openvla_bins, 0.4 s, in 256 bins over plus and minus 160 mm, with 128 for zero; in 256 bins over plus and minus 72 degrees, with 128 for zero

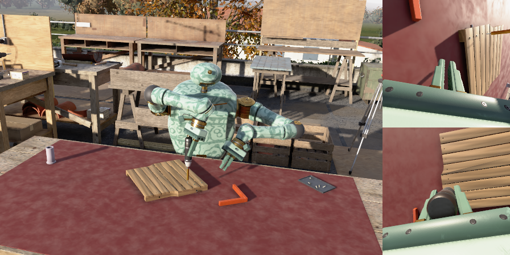R -16 109 1591, -35 93 12, -52 -30 80, 32. L 156 193 1752, -55 82 -13, -81 -57 -17, 9. Base. Camera 826, 3 -94 -33

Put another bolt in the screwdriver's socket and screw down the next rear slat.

128 130 128 128 128 128 0 175 129 131 162 85 126 22 128 128 128
